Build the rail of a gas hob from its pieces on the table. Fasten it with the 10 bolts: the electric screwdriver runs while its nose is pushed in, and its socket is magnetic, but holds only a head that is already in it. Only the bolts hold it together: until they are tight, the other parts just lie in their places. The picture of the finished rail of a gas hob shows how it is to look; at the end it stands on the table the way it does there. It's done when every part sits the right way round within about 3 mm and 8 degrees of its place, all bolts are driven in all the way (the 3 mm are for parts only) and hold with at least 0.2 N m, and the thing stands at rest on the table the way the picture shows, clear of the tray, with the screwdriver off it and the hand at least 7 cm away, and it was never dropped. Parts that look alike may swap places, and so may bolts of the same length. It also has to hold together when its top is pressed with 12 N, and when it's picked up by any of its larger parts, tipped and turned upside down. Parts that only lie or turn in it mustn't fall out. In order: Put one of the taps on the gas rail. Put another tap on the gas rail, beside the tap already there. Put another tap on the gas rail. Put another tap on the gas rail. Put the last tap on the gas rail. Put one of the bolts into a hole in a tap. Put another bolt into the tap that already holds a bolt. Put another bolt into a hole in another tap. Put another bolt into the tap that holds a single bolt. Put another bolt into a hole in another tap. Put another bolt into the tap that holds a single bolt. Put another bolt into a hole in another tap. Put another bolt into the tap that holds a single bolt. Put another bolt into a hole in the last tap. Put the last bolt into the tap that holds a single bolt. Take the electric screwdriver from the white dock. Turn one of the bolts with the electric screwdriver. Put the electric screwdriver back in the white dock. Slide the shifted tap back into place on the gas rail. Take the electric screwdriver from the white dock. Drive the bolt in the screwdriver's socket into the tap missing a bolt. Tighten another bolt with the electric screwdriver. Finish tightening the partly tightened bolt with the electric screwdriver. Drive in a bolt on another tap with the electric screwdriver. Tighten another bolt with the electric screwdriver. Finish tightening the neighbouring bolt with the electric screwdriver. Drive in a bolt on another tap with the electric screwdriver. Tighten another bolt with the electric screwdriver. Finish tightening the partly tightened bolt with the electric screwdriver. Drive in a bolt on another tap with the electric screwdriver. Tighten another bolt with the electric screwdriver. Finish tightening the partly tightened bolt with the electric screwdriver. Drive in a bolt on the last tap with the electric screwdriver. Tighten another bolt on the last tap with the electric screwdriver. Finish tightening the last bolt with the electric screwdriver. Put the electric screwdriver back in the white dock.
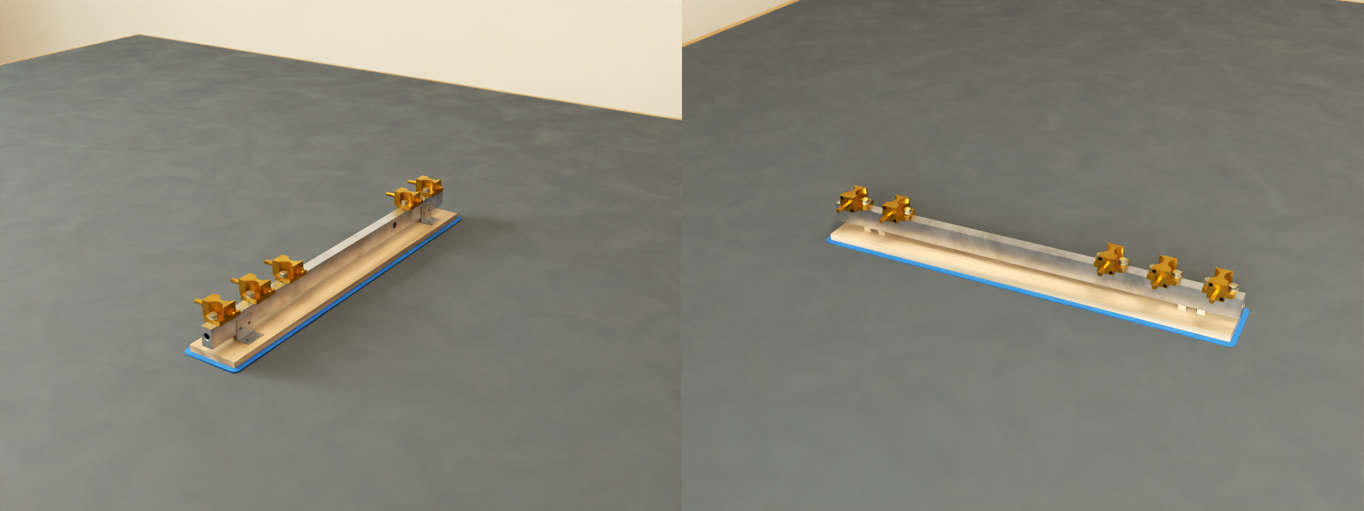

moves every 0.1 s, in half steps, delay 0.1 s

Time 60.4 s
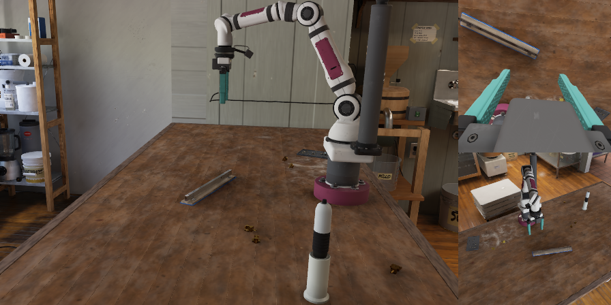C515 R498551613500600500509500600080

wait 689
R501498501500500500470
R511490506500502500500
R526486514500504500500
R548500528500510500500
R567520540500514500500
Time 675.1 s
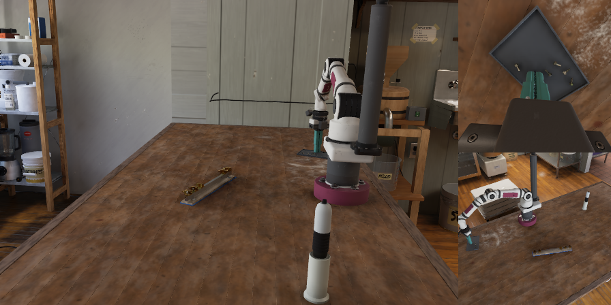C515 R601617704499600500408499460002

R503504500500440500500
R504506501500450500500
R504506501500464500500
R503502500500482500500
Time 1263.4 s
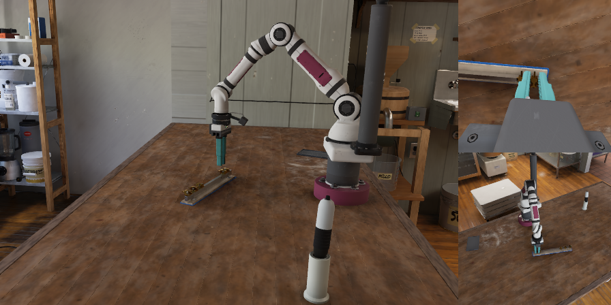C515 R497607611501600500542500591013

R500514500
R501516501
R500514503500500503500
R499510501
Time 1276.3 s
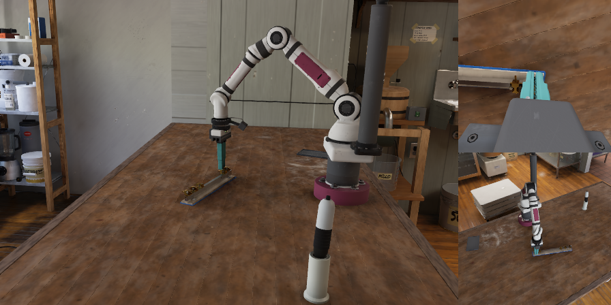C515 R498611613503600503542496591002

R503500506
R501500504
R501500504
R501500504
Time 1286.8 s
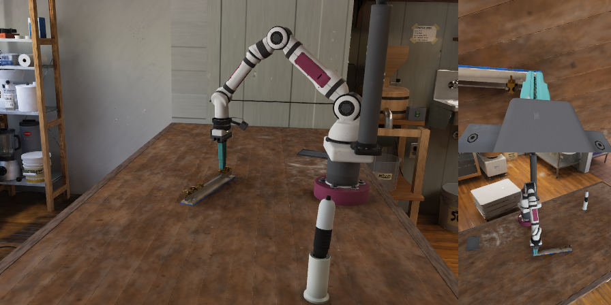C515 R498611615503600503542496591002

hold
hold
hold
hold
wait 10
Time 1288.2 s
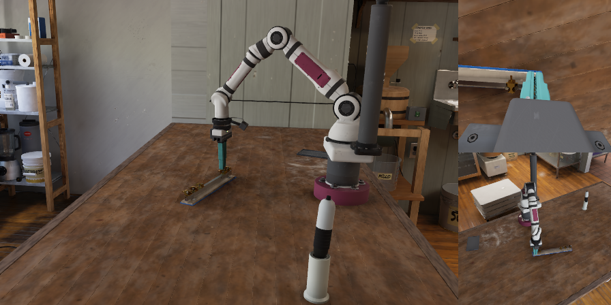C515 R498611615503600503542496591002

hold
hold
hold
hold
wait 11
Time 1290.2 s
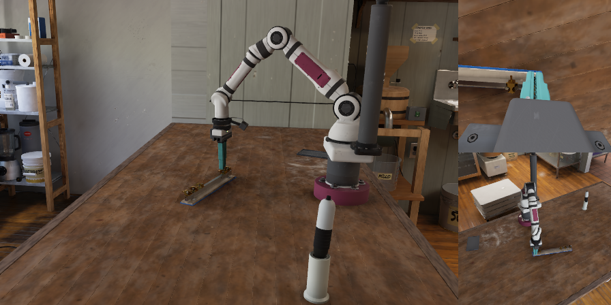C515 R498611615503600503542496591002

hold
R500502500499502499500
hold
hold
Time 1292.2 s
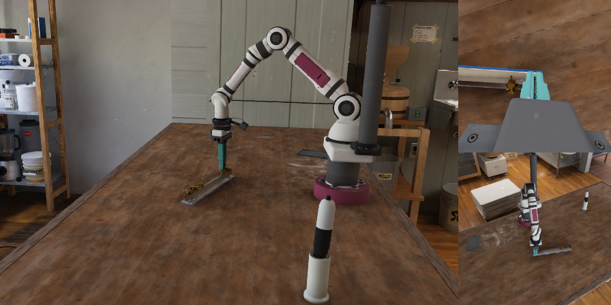C515 R498612615503600502543497590002

hold
hold
hold
hold
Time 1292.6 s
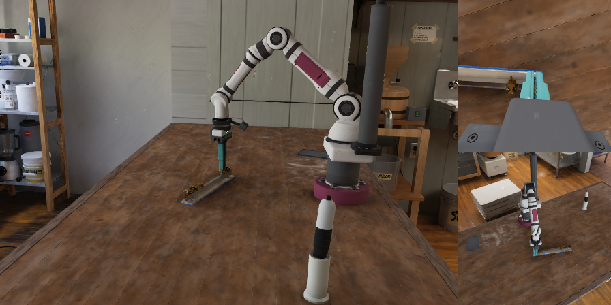C515 R498612615503600502543497590002

R500502500499500501500
hold
R500500500499500501500
hold
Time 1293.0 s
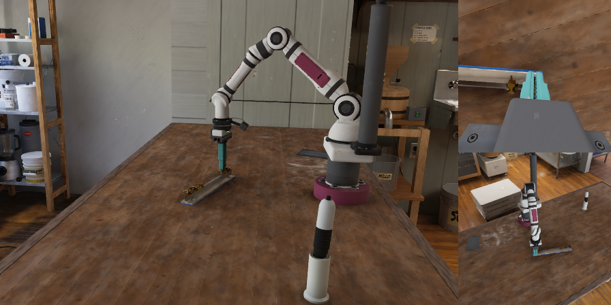C515 R498612615503600501543498590002

hold
hold
hold
hold
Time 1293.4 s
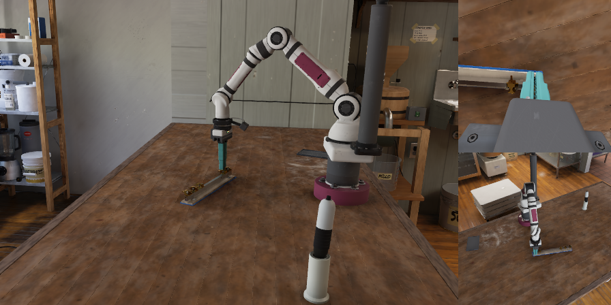C515 R498612615502600501543499590002

hold
hold
hold
hold
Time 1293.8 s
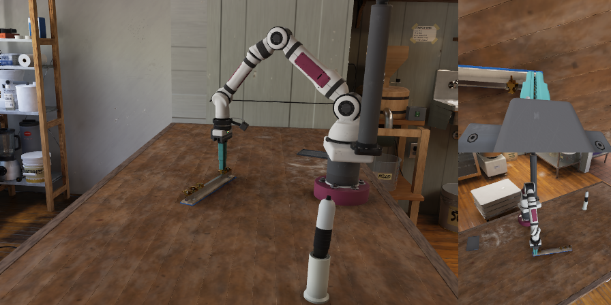C515 R498612615502600501543499590002

hold
hold
hold
hold
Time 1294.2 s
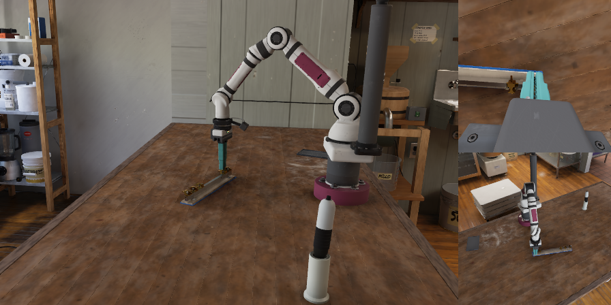C515 R498612615502600501543499590002

hold
hold
hold
hold
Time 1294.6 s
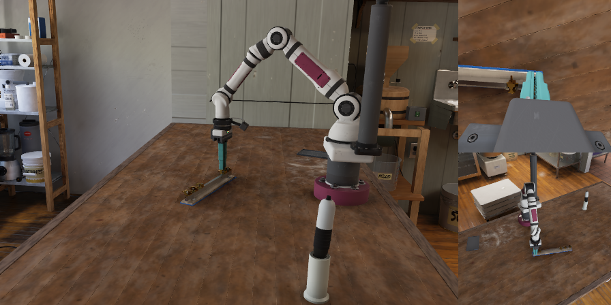C515 R498612615502600501543499590002

hold
R500500500499500499500
hold
hold
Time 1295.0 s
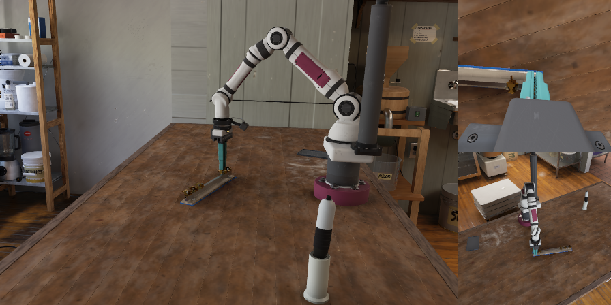C515 R498612614503600500543499590002

R501500499
hold
hold
hold
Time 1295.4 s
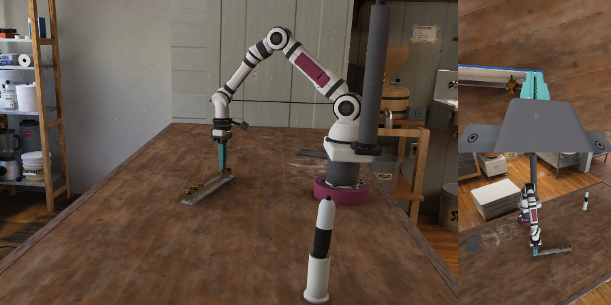C515 R498612614503600500543499590002

hold
hold
hold
hold
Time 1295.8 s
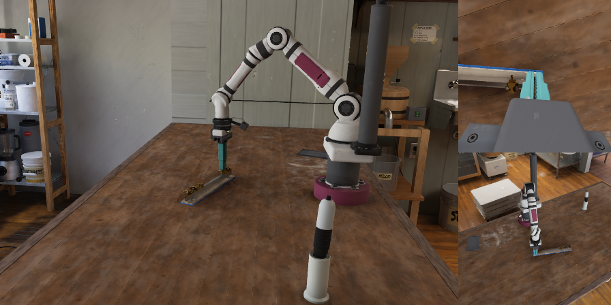C515 R498612614503600500543499590002

hold
hold
hold
hold
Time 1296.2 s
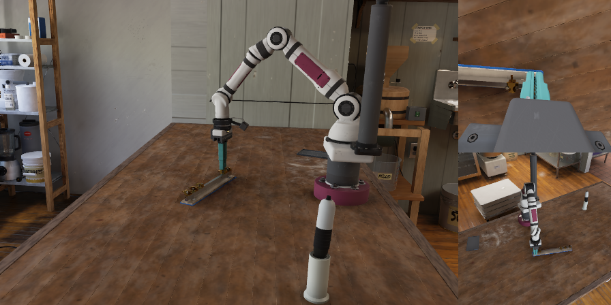C515 R498612614503600500543499590002

hold
hold
hold
hold
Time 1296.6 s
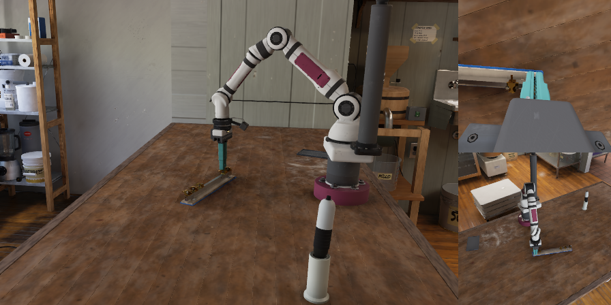C515 R498612614503600500543499590002

hold
R500500500499500499500
R499498501500502497500
hold
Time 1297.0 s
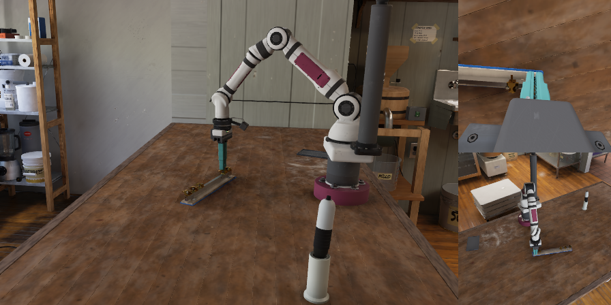C515 R498612614503600500543499590002

hold
hold
hold
hold
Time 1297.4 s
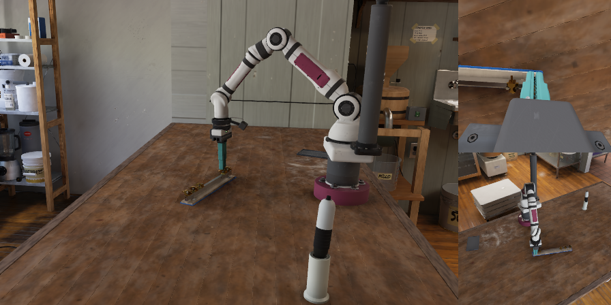C515 R498611614504600500543498590002

hold
hold
hold
hold
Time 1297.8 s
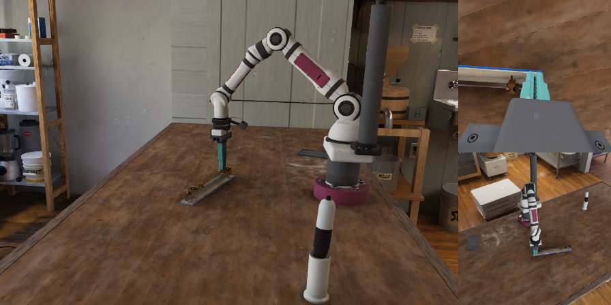C515 R498611615504600500543498590002

hold
hold
hold
hold
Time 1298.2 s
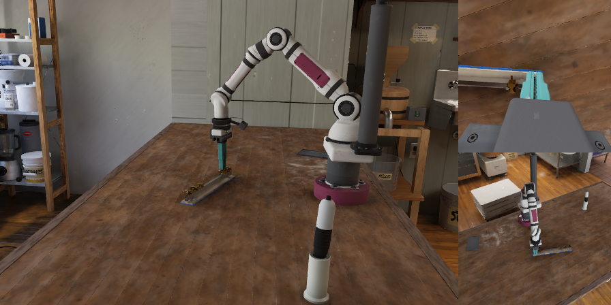C515 R498611615504600500543498590002

hold
hold
hold
hold
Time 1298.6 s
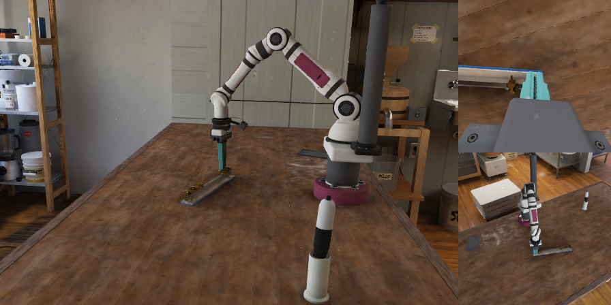C515 R498611615504600500543498590002

hold
hold
R500502500499500499500
R500502500500500497500
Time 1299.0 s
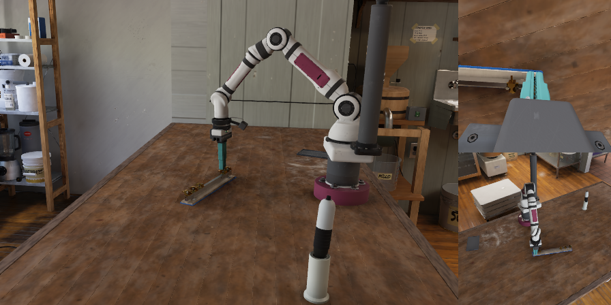C515 R498611615504600500543498590002

hold
hold
hold
hold
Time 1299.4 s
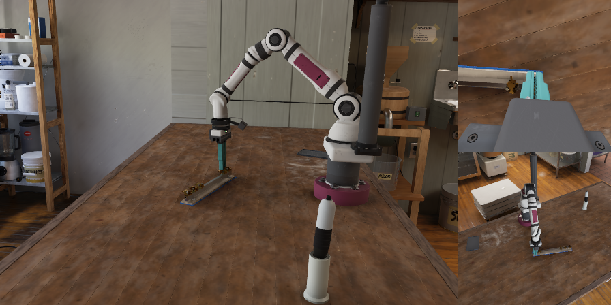C515 R498612615505600500543498590002

hold
hold
hold
hold
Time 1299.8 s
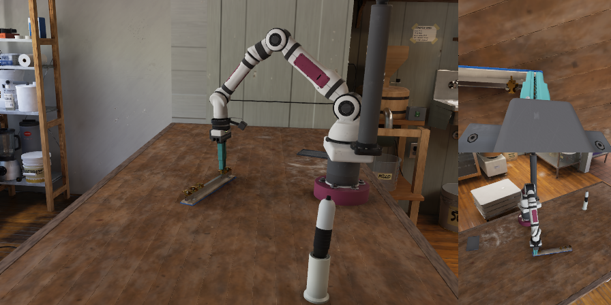C515 R498612615505600500543498590002

hold
hold
hold
hold
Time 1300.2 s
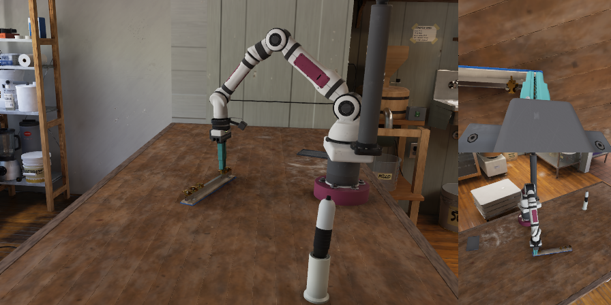C515 R498612615505600500543498590002

hold
hold
hold
hold
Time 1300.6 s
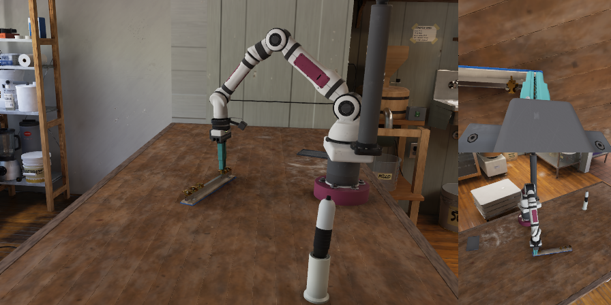C515 R498612615505600500543498590002

hold
hold
R500500500499500499500
R500500500496498499500
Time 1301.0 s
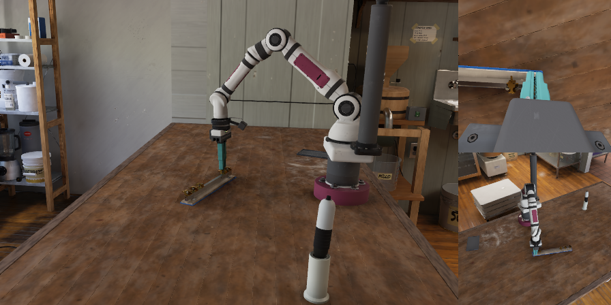C515 R498612615505600500543498590002

R499502499496496499500
hold
hold
hold
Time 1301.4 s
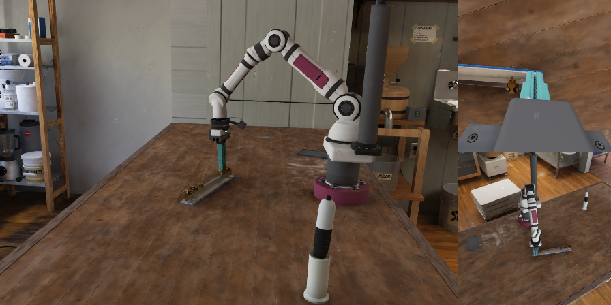C515 R498612614506600498542499591002

hold
hold
hold
hold
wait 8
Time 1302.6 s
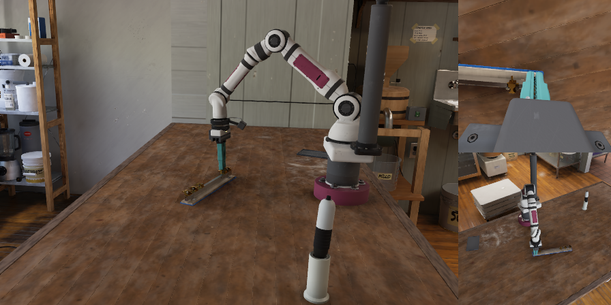C515 R498612614506600498542499591002

hold
hold
hold
hold
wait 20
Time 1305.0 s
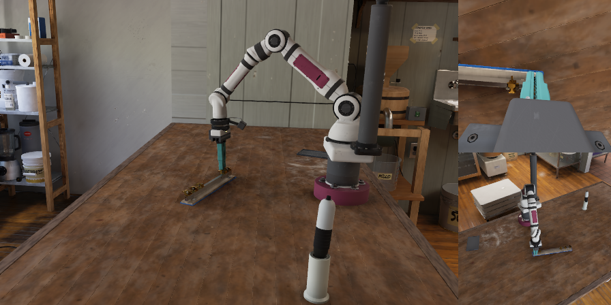C515 R498612614506600498542499591002

hold
hold
hold
hold
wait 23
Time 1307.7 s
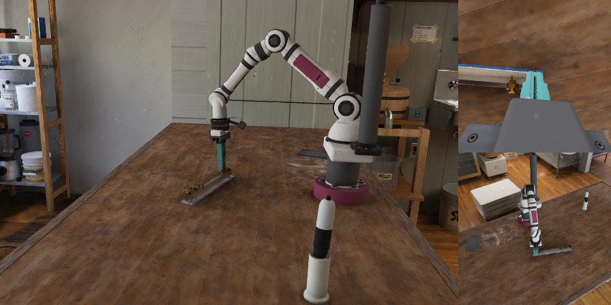C515 R498612614506600498542499591002

hold
hold
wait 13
R501500501501500501500
R501500501503502503500
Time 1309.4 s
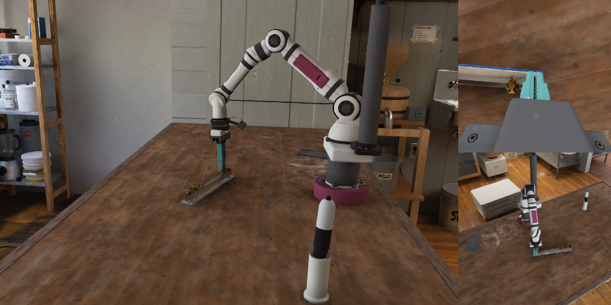C515 R498612614506600498542499591002

hold
hold
hold
hold
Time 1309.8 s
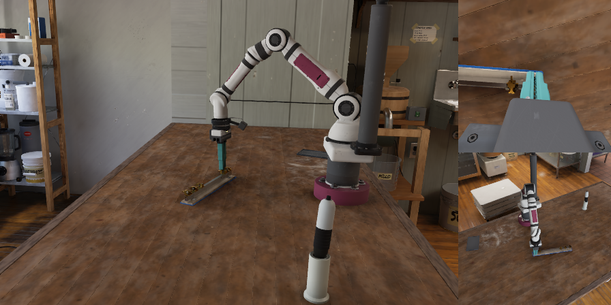C515 R498612615505600499543499590002

hold
hold
hold
hold
hold
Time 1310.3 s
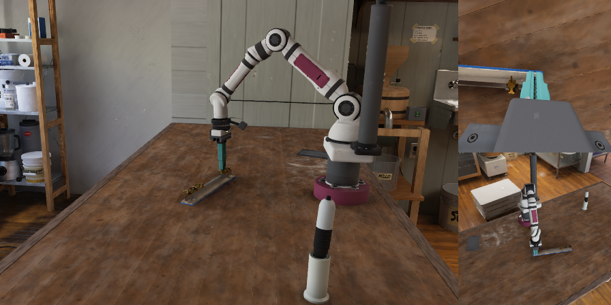C515 R498612614505600499543499590002

hold
hold
hold
hold
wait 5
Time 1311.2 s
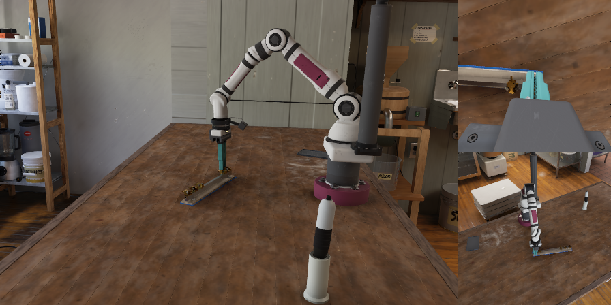C515 R498612614505600499543499590002

hold
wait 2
R500500500497498500500
R500500500496498499500
hold
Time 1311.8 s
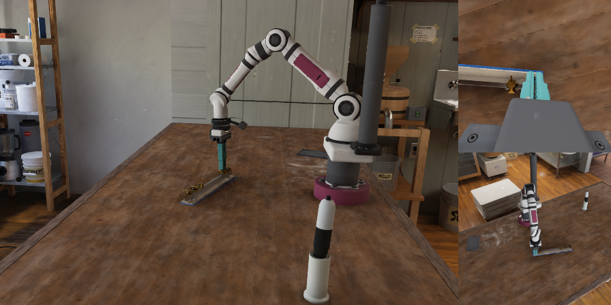C515 R498612615505600498542500591002

hold
hold
hold
hold
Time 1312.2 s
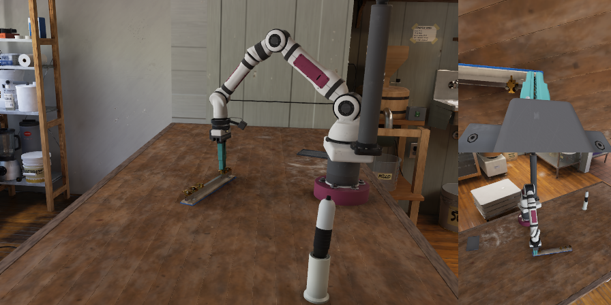C515 R498612615506600497542500591002

hold
hold
hold
hold
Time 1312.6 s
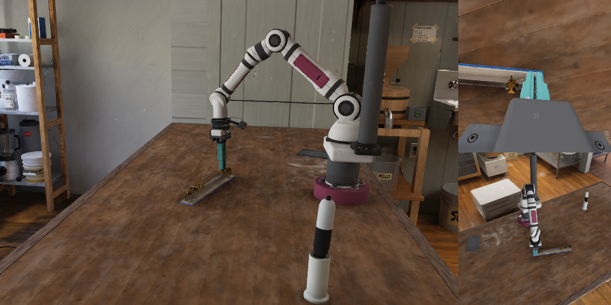C515 R498612614506600497542500591002

hold
hold
hold
hold
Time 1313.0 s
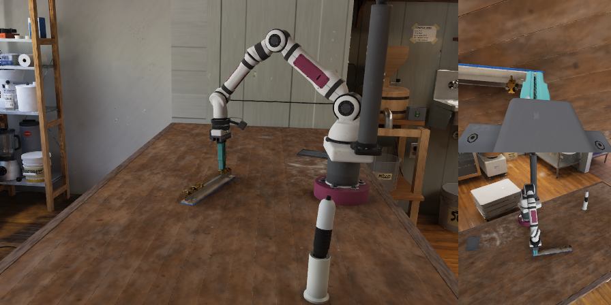C515 R498612614506600497542500591002

hold
hold
hold
hold
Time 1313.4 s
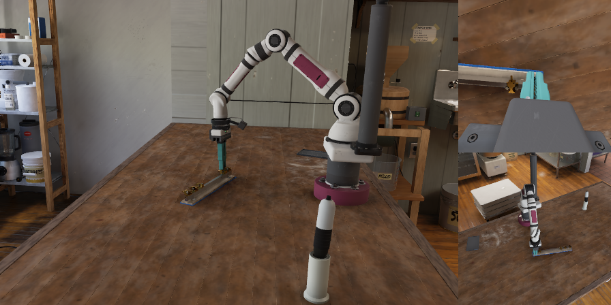C515 R498612614506600497542500591002

hold
hold
R501500501499502499500
hold
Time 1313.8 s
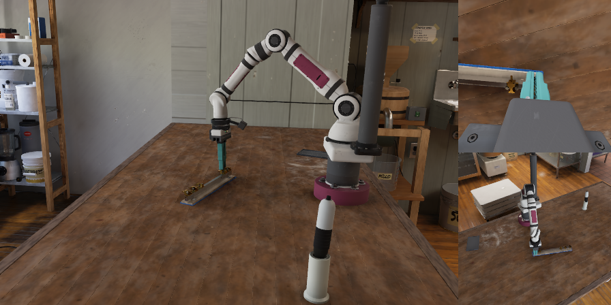C515 R498612614506600497542500591002

hold
hold
hold
hold
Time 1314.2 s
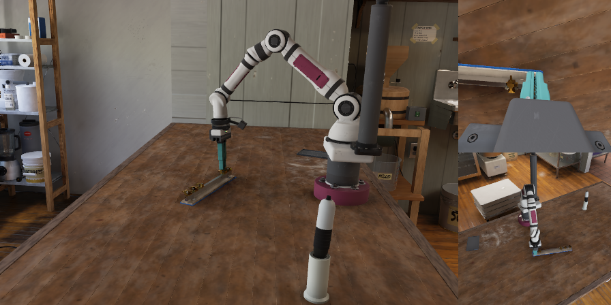C515 R498612615506600496543501590002

hold
hold
hold
hold
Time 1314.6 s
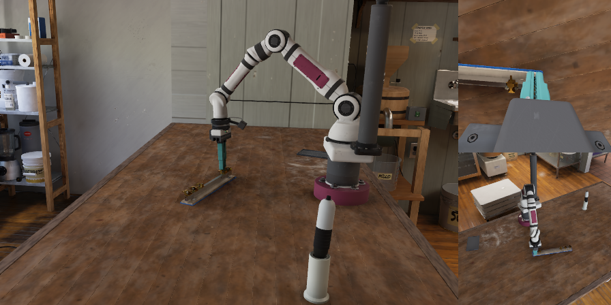C515 R498612615506600496543501590002

hold
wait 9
R500500500500502497500
hold
hold
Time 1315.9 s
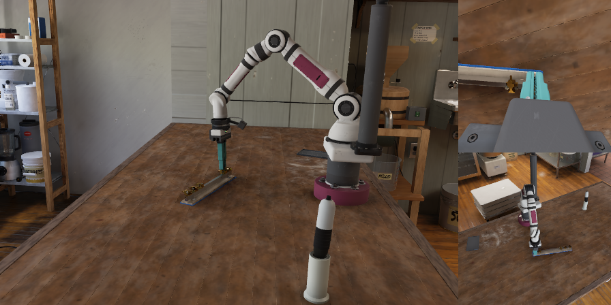C515 R498612615507600496543500590002

R501500499
hold
hold
hold
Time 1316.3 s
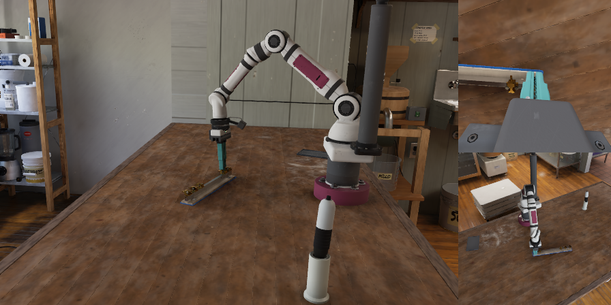C515 R498612615507600496543500590002

hold
hold
hold
hold
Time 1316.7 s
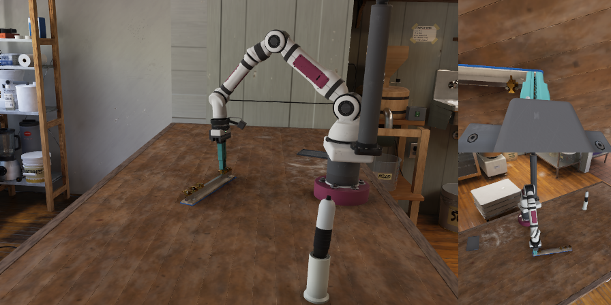C515 R498612615507600496543500590002

hold
hold
hold
hold
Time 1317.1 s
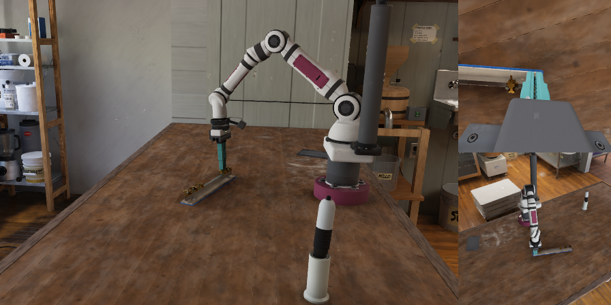C515 R498612614507600496543500590002

hold
hold
hold
hold
